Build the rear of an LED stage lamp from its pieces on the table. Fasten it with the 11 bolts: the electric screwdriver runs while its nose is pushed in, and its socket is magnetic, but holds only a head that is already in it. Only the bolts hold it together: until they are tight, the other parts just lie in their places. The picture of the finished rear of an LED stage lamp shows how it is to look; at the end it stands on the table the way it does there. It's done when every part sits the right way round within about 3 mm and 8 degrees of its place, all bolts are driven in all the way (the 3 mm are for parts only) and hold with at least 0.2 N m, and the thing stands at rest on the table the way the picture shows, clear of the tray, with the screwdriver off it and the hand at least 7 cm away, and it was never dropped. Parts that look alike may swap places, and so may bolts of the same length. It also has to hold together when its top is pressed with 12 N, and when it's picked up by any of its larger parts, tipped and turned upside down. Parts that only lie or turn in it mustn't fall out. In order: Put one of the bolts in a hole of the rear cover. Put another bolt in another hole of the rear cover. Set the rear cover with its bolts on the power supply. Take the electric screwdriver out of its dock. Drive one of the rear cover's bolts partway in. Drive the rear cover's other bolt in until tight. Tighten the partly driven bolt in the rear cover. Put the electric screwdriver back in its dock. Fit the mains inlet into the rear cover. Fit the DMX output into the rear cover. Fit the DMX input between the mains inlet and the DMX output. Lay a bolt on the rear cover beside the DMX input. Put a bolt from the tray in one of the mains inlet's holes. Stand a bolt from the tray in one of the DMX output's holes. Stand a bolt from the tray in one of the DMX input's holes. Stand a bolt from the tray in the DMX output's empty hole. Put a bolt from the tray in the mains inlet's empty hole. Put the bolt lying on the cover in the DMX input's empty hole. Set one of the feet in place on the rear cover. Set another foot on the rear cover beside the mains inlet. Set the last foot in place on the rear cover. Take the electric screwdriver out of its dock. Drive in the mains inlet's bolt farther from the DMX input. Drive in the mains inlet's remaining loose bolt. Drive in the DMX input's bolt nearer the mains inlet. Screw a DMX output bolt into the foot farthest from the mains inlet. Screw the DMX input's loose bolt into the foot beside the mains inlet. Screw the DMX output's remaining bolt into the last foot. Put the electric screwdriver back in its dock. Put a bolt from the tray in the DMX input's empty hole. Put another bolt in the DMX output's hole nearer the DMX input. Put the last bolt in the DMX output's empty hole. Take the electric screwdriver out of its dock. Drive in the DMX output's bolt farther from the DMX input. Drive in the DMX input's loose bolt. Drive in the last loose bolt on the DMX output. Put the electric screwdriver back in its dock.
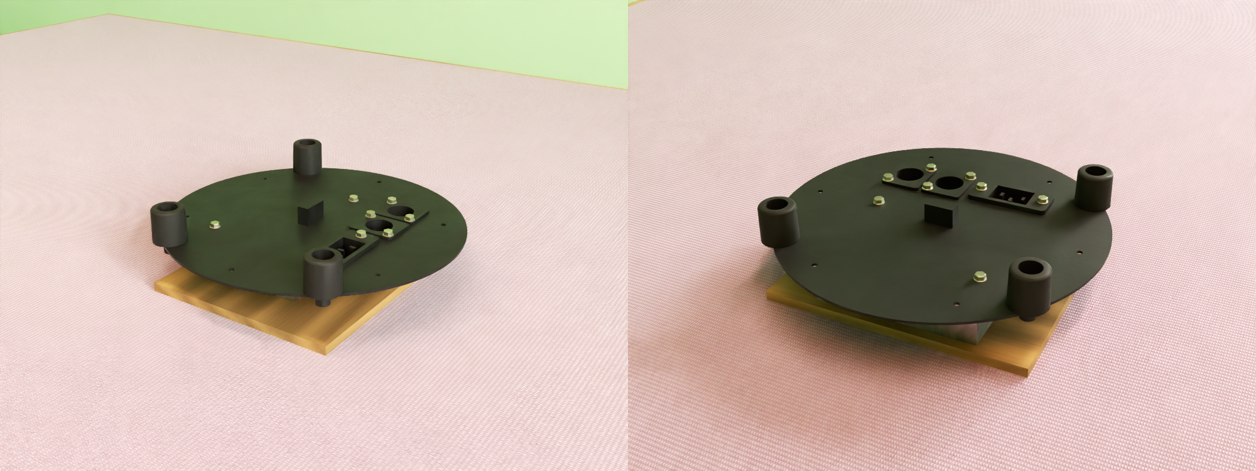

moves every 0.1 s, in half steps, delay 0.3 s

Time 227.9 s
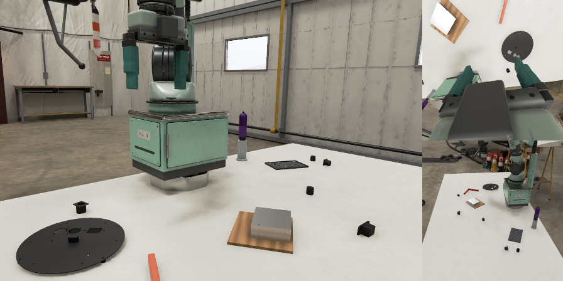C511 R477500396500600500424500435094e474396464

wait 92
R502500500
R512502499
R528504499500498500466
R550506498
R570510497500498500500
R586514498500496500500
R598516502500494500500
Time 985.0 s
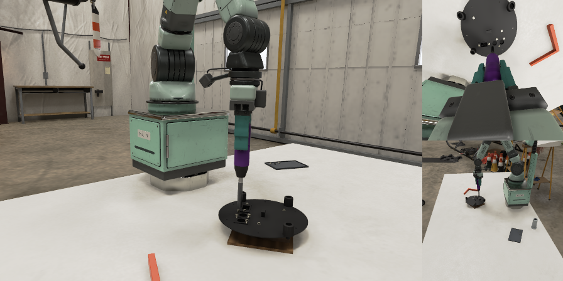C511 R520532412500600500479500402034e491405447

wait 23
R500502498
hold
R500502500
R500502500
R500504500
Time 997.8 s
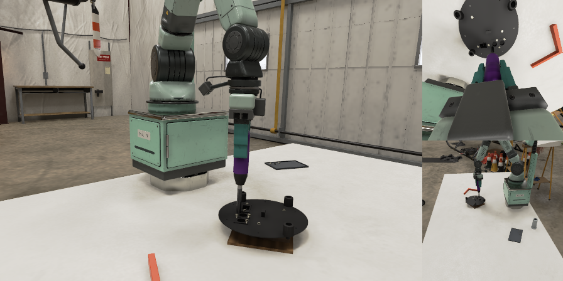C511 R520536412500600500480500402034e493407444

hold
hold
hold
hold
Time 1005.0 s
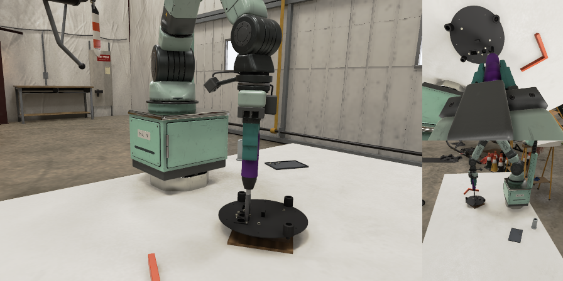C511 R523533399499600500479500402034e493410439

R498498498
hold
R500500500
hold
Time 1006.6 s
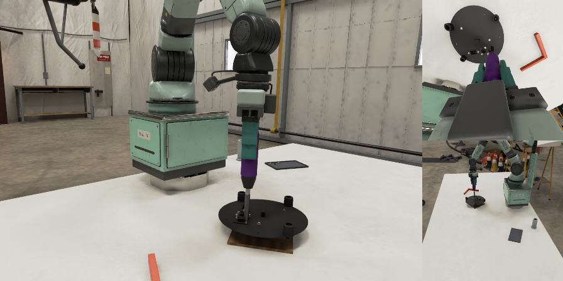C511 R523533399500600500479499402034e492410439

R541472476
R557478469
R565486465
R559496469
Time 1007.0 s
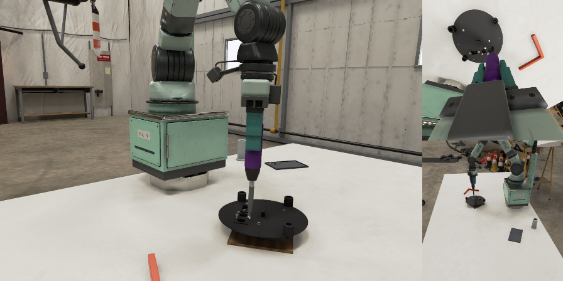C511 R527527397499600500479500402034e493409441

R547502476
R529504483
R514502491
R504500496
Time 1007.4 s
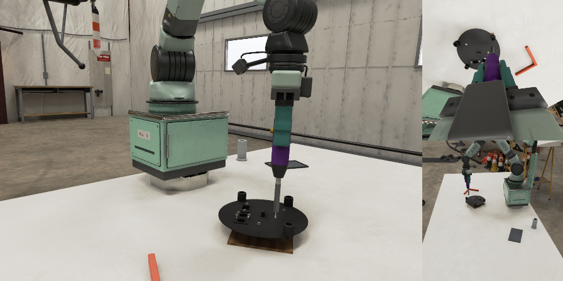C511 R540525389499600500479500402034e499414436

hold
R500498500
hold
hold
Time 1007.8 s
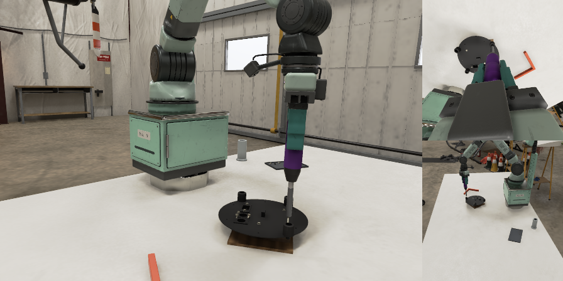C511 R542526388500600499479499402034e500415435

hold
hold
hold
hold
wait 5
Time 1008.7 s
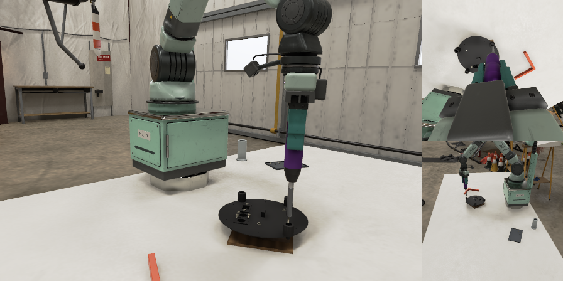C511 R542526388500600499479499402034e500415436

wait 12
R500500500
R500504500
R500506500
R502508500
R502510498
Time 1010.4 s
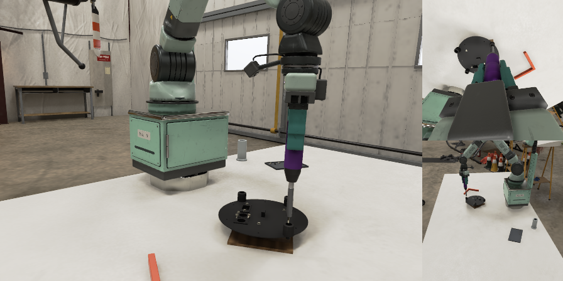C511 R542526388500600499479499402034e500415435

R500510498
R500508500
R500508500
R500508500
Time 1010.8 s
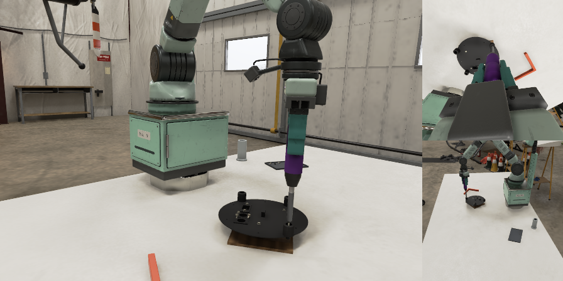C511 R542529388500600499479499402034e501417434

R500506500
R500504500
R500504500
R500504500
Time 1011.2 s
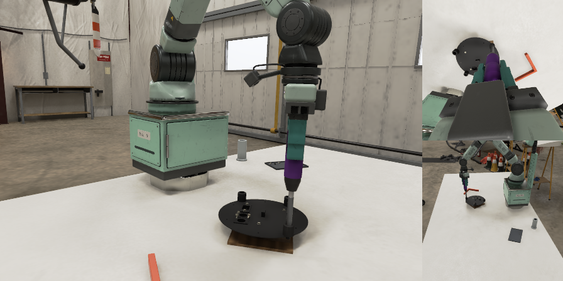C511 R542531388500600499479499402034e502417433

R500504500
hold
R500502500
hold
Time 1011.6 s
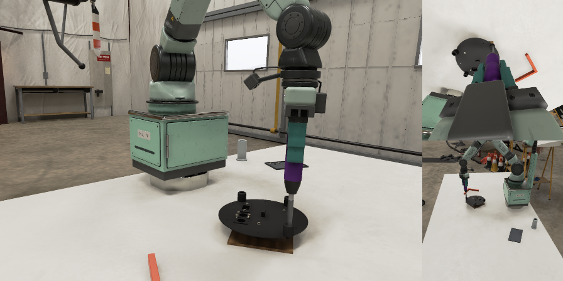C511 R542532388500600499479499402034e502418433

hold
hold
hold
hold
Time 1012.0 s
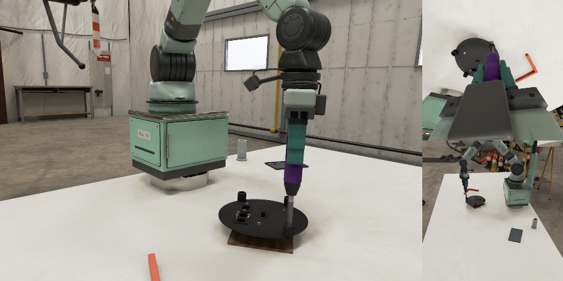C511 R542533388500600499479499402034e502418433

hold
hold
hold
hold
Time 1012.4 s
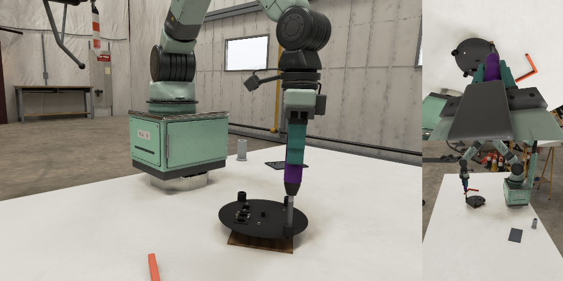C511 R542533388500600499479499402034e502418433

R498502500
R498506500
R500510500
R500510500
hold
R498508500
hold
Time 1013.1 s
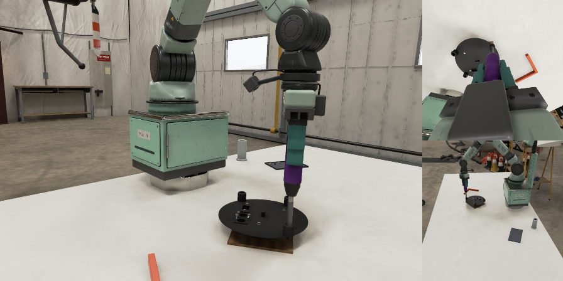C511 R542533388500600500479499402034e503419432

hold
R500508500
R500510500
hold
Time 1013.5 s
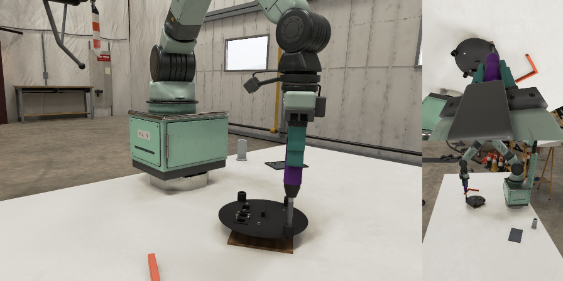C511 R542534388500600500479500402034e502419432

hold
hold
hold
hold
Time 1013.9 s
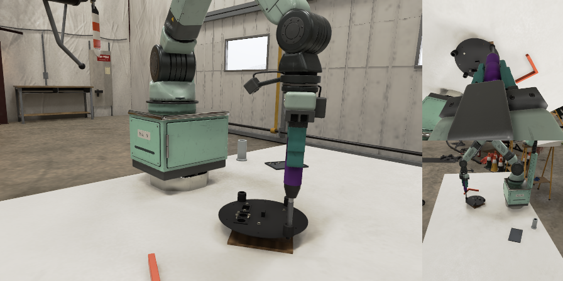C511 R542534388499600500479500402034e503419432

R498510500
hold
hold
hold
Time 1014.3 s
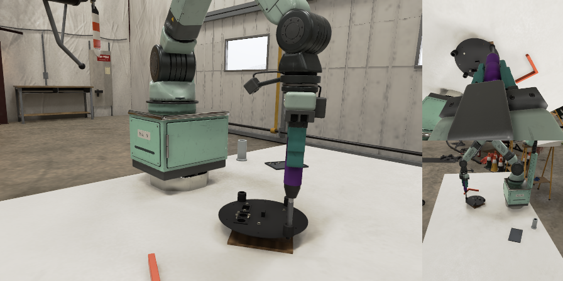C511 R542534388500600500479500402034e503419432

hold
hold
hold
hold
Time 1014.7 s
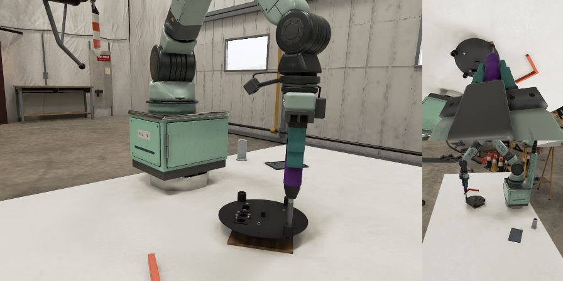C511 R542534388500600500479500402034e503419432

hold
hold
hold
hold
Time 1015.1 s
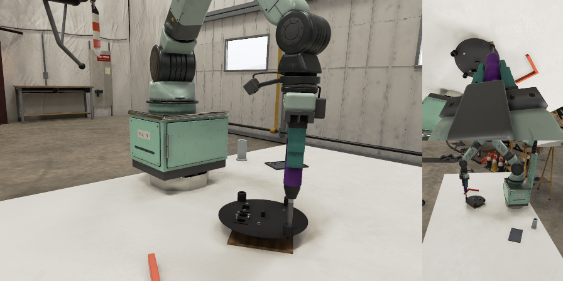C511 R542534388500600500479500402034e503419432

hold
R500510502
hold
hold
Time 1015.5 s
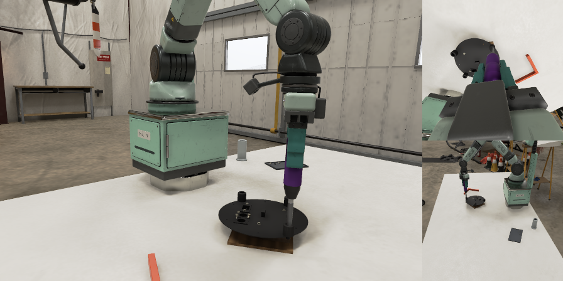C511 R542534388500600500479500402034e503419432

R498508500
hold
hold
R500510500
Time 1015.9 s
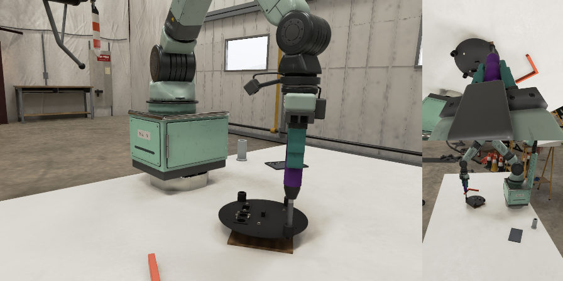C511 R542534388499600500479499402034e503419432

hold
hold
hold
hold
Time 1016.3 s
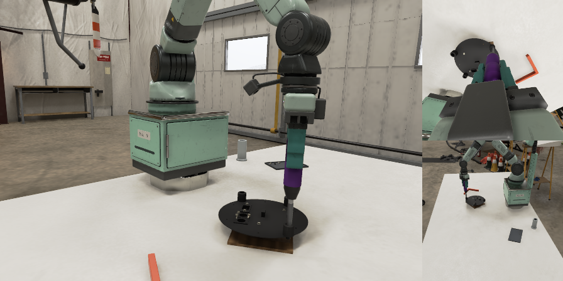C511 R542535388499600500479500402034e503419432

hold
hold
hold
hold
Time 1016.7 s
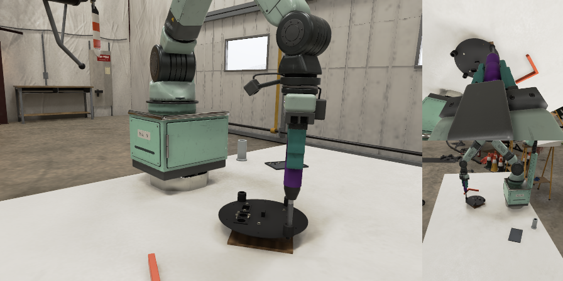C511 R542535388499600500479500402034e503419432

R498510502
hold
hold
R500508500
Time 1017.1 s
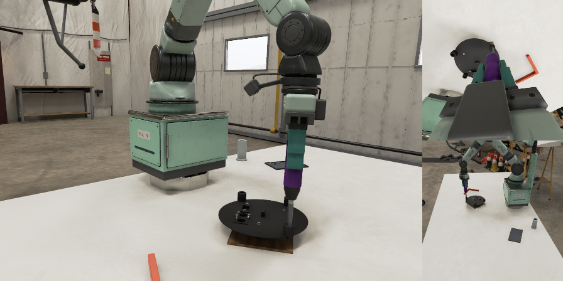C511 R542535388500600500479500402034e503419432

hold
hold
R498510500
hold
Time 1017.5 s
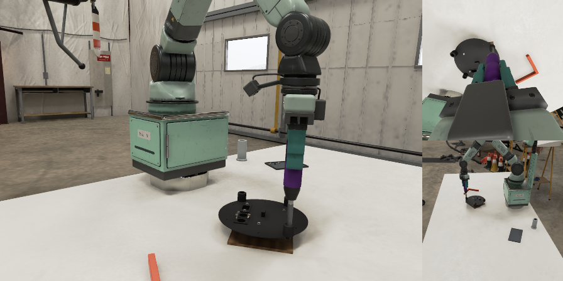C511 R542535388500600500479500402034e503420432

hold
R500508502
hold
hold
